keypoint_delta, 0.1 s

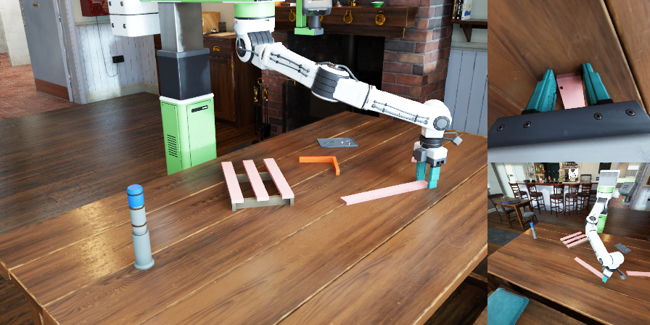R 566 612 1358, 0 100 0, 37 0 -93, 42. Base. Camera 625, -1 36 93, 100 3 0

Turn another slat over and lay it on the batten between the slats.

R500501500501499495498499503
